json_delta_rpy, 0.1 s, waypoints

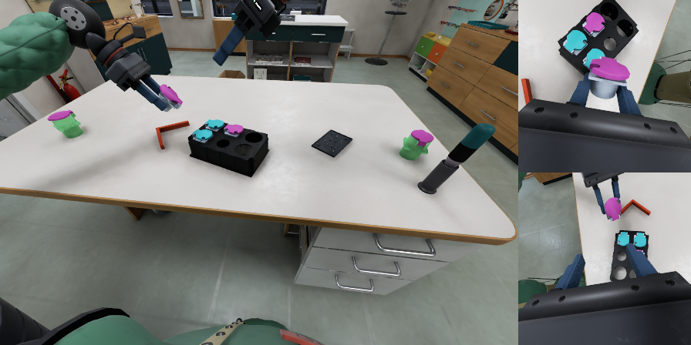R 580 133 345, 1 69 -72, 100 -1 1, 72. L 615 334 209, 6 -57 -82, -97 -22 7, 42. Base. Camera 139 12 450, 69 8 -72, 12 -99 0

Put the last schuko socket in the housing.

{"right": {"position": {"x": 0.5, "y": 11.9, "z": -11.2}, "rotation": {"roll": 0.9, "pitch": 0.2, "yaw": 0.5}}, "left": {"position": {"x": -18.7, "y": -66.5, "z": 27.8}, "rotation": {"roll": -2.0, "pitch": -0.9, "yaw": -2.8}, "grip": 0.29}}
